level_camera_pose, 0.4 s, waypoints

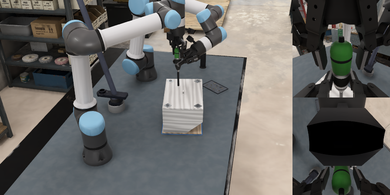R 119 746 1619, 0 100 0, 47 0 -88, 56. L 125 796 1621, -84 31 -44, -47 0 88, 35. Camera 1143, -3 53 85, 100 6 0
R530686655500600500547500412056 L531699655416531456453500588035

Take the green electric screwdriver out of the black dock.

R530686655500600500547500412045 L531699655416531456453500588025
